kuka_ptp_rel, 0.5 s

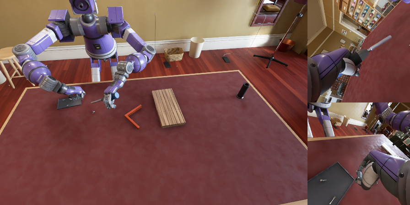R joints 113 37 -93 79 121 -71 -81, 515 -102 43, -1 -1 -100, -41 91 0, 0, tips 18 41 106, 19 54 107, 6 45 63, -10 44 55. L joints 91 40 -53 90 54 -44 -15, 694 136 143, 52 2 -85, -57 75 -33, 0, tips 19 -65 115, 22 -73 125, 5 -44 121, -12 -63 120. Torso joints 334. Base. Camera 1299 254 789, -67 12 -73, 16 99 2

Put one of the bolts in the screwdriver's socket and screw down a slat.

R: PTP_REL {A1 1.46, A2 5.20, A3 -2.66, A4 8.72, A5 -4.60, A6 14.86, A7 20.94}
R: GRIP(0.3)
L: PTP_REL {A1 -0.11, A2 -0.03, A3 -0.04, A4 -0.06, A5 -0.06, A6 0.10, A7 0.00}
SET_torso({t1 0.9})
